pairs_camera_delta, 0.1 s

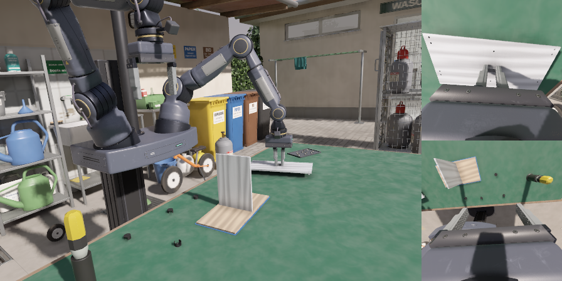R -141 -124 707, 7 97 23, -60 22 -76, 110. L 305 96 1216, 8 97 23, -92 -2 38, 17. Base. Camera 436, -7 -97 -23

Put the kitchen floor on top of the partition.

R: position x=-23 y=+32 z=-31 rotation rx=-0.2 ry=-1.6 rz=-0.5 | L: position x=-10 y=-28 z=-21 rotation rx=+0.2 ry=+2.5 rz=+0.7 grip=-17 | base forward=+0 left=+0 turn_left=+0.0
